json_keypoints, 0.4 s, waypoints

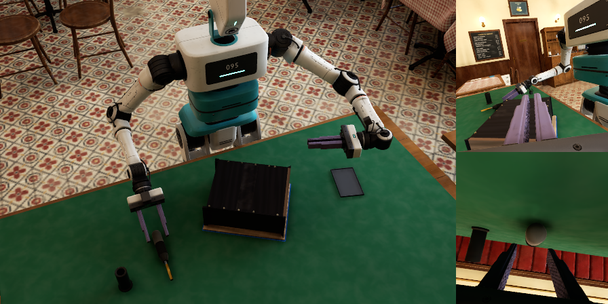R 490 -426 810, 93 1 -37, -1 100 0, 56. L 459 182 1019, -33 -94 -4, -94 33 0, 9. Base. Camera 1446 -502 2160, -66 24 -71, 36 93 -2
{"right": {"points": [379.1, -427.0, 855.1, 490.8, -464.5, 810.5, 490.1, -388.1, 810.1]}, "left": {"points": [499.1, 295.5, 1023.5, 445.6, 187.1, 1019.0, 473.3, 177.5, 1019.1]}, "base": [0.0, 0.0, 0.000]}

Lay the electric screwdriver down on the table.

{"right": {"points": [332.2, -426.3, 912.4, 443.9, -463.6, 867.8, 443.2, -387.2, 867.5]}, "left": {"points": [498.8, 295.3, 1024.0, 445.2, 187.0, 1019.5, 473.1, 177.2, 1019.7]}, "base": [-0.1, 0.0, 0.000]}
